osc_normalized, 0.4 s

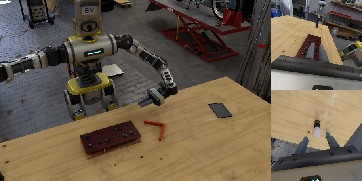R 400 -625 1010, 2 2 -100, 50 -87 -1, 60. L 400 151 943, 0 -98 -19, -100 0 1, 17. Base. Camera 1406 -425 1794, -74 40 -55, 47 88 0

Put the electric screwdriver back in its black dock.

[0.003, 0.001, 0.017, 0.000, 0.000, 0.000, -0.09, 0.000, 0.000, 0.000, 0.000, 0.000, 0.000, 0.69, 0.000, 0.000, 0.000]
